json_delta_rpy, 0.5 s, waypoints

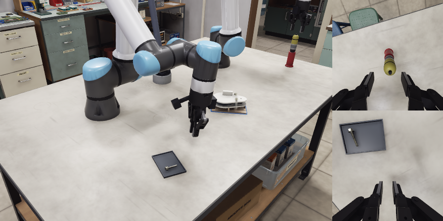R 502 -335 83, -5 -10 -99, -87 49 0, 20. L 379 708 229, 0 0 -100, 96 -26 0, 56. Camera 1019 -997 628, -61 62 -50, 71 70 0

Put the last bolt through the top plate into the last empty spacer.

{"right": {"position": {"x": 17.8, "y": -159.1, "z": -19.8}, "rotation": {"roll": 21.6, "pitch": -11.6, "yaw": 13.7}}, "left": {"position": {"x": 0.2, "y": -0.1, "z": 0.2}, "rotation": {"roll": 0.1, "pitch": 0.0, "yaw": 0.0}}}
